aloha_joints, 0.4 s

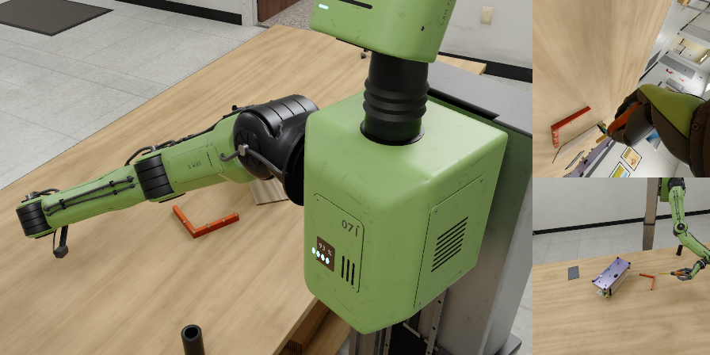R joints 5 56 48 -102 17, 131 -700 159, -97 10 -23, -1 -93 -36, 20, tips 16 28 125, 24 62 125, 7 65 125, -10 43 56. Torso joints 761. Base. Camera 481 327 937, -50 -64 -58, -77 63 -4
[0.095, 0.976, 0.829, -1.781, 0.291, 0.21, 0.016, 0.028, 0.125, 0.024, 0.062, 0.125, 0.007, 0.065, 0.125, -0.010, 0.043, 0.056, 0.761, 0.000, 0.000, 0.000]

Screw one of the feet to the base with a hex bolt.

[0.095, 0.976, 0.832, -1.784, 0.290, 0.06, 0.017, 0.058, 0.114, 0.022, 0.048, 0.120, 0.005, 0.049, 0.117, -0.010, 0.042, 0.056, 0.717, 0.000, 0.000, 0.000]
